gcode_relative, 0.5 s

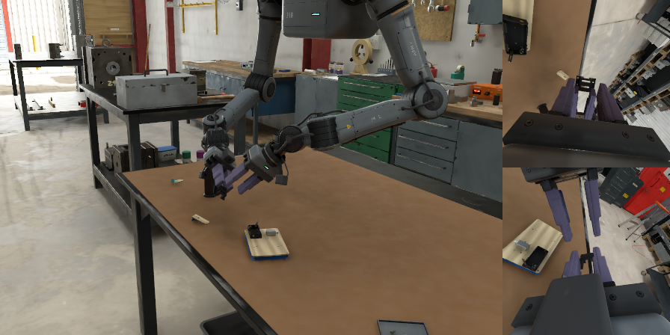R 397 80 159, 30 88 -38, 78 1 63, 24. L 384 129 171, 55 -50 -67, 77 1 63, 39. Base. Camera 944 1218 594, -47 -84 -29, -87 49 1

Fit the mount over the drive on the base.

T1 G91 G1 X0.0 Y0.0 Z0.0 A0.0 B0.0 C0.0 S15.0
T2 G91 G1 X18.6 Y-17.7 Z-21.4 A0.0 B0.5 C0.4 S38.5
